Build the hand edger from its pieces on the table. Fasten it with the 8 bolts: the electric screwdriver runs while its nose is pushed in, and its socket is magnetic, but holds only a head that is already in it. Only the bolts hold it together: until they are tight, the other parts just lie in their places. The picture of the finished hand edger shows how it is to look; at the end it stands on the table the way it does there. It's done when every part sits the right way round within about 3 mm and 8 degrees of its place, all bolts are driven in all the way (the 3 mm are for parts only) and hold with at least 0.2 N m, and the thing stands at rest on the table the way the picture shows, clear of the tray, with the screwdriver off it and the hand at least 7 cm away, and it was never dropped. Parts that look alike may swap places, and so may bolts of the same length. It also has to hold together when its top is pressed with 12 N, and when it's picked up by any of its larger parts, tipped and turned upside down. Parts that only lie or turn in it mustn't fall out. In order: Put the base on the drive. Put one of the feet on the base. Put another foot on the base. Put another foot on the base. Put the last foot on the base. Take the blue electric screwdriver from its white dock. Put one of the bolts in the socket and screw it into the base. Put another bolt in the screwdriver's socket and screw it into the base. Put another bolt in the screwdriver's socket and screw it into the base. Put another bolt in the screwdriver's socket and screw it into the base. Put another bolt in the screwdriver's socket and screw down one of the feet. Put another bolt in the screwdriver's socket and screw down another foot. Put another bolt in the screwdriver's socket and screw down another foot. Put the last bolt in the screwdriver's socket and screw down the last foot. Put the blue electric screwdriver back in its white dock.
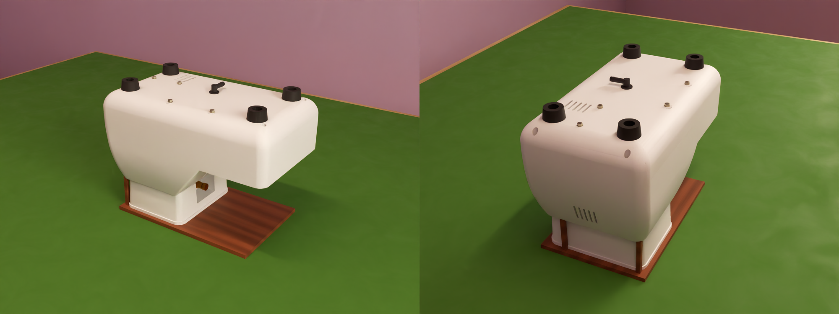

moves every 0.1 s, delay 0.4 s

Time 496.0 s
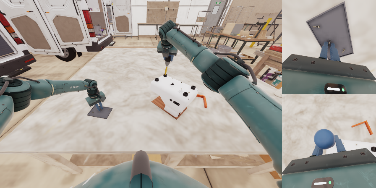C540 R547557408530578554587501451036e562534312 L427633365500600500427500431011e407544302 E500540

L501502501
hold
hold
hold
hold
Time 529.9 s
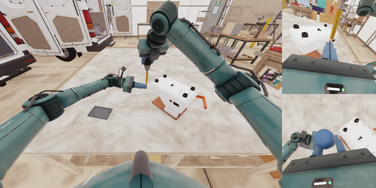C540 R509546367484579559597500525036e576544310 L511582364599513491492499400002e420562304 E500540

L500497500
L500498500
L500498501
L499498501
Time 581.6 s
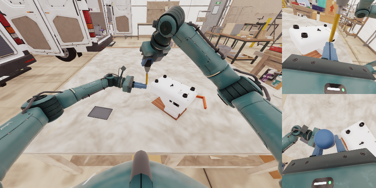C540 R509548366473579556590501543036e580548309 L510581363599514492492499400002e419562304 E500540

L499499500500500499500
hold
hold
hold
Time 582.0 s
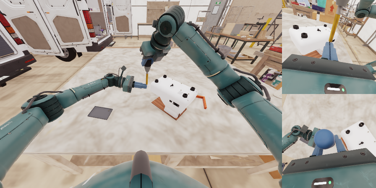C540 R509547366473578556591500543036e579547309 L510581364599514491492499400002e419562304 E500540

L500499499
hold
hold
L500499500
hold
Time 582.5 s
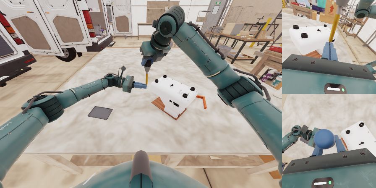C540 R509547366473578556590500543036e580548309 L510581364599513491492499400002e419563304 E500540

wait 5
R499499500
R499499500500495500500
R498499500500488500500
R498500499500483501500
R498499499500481500500
R498499499501480500500
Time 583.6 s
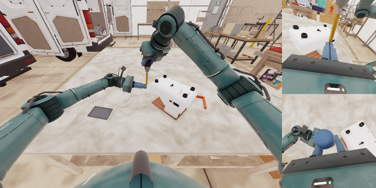C540 R509547366472579555589500545036e580547309 L510581363599513492492499400002e419563304 E500540

R499499499500481501500
R500499498500481501500
R499499498501481501500
R499499498501481500500
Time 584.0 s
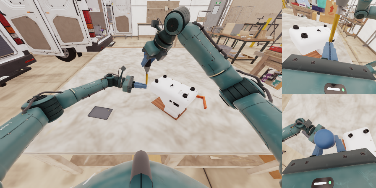C540 R508547366459579546574500567036e582549309 L510581364599513492492499400002e419563304 E500540

R498499498500481500500
R499498498500480500500
R499498498501480501500
R500498498501481501500
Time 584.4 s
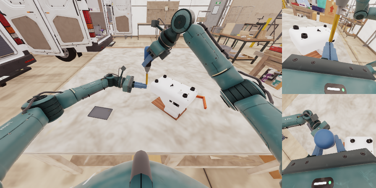C540 R508548365447578532552500585036e582550308 L510581364599513492492499400002e419563304 E500540

R500498498500481500500
R499498498500481500500
R500498498500481500500
R500498498501485500500
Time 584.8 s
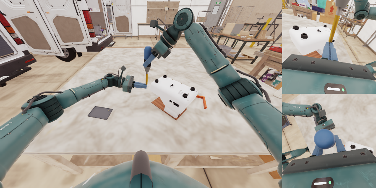C540 R507548364440578516526500597036e579549309 L510581364599513492492499400001e419563304 E500540

R500498499501493501500
hold
R501498500500500500500
hold
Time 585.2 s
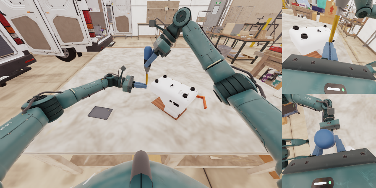C540 R507548364438578499499500600036e575545311 L510581363599512492492499400002e419563304 E500540

hold
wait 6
L500501500500500500514
L500501500500500500511
hold
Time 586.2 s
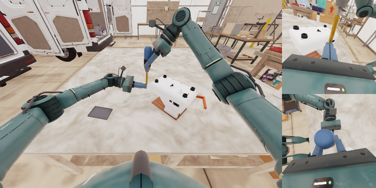C540 R507547364438578498498500600036e574545311 L510581364599512492492499400001e419563304 E500540

hold
hold
R500499500
hold
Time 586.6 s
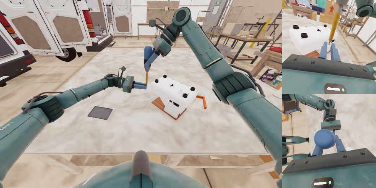C540 R507547364438578499498500600036e574545311 L510581364599512492492499400012e420563304 E500540

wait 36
R500495500 L497500500
R501490500 L494499500499498500500
R505480498 L490498501497495499500
R512473496500501500500 L487497502495492497500
R524471494500503500500 L486497504493489495500
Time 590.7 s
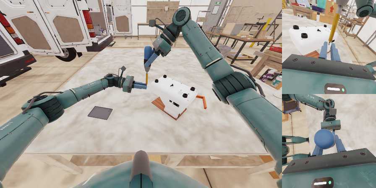C540 R507547364438578499498500600036e574544311 L510581364599512492492499400012e419563304 E500540

R536475492500504500500e525490494 L486498505490487494500
R545483490500504501500e537493489 L487499505489486494500
R549491488500503501500e545495484 L487500505489486494500e479509486
R551499487500503500500e545500481 L487502504489486494500
